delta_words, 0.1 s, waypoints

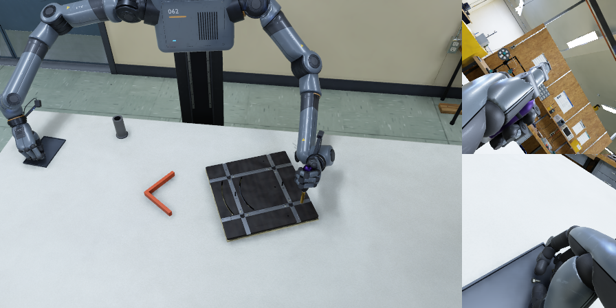R -721 1082 1021, 21 97 9, 25 4 -97, 2, tips 17 33 108, 25 60 109, 6 43 75, -13 40 67. L 181 902 773, -91 -25 -32, -37 21 90, 0, tips 70 -94 79, 25 -47 84, 6 -35 72, -13 -37 72. Base. Camera 1087, 0 73 69, 100 0 0

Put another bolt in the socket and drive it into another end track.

R down 3 near 1 ccw 1 close 1t500500500i500499501m500500500r500500499 L right 2 down 6 tipaway 1t497498500i500501497m500499495r500500496 B500500501
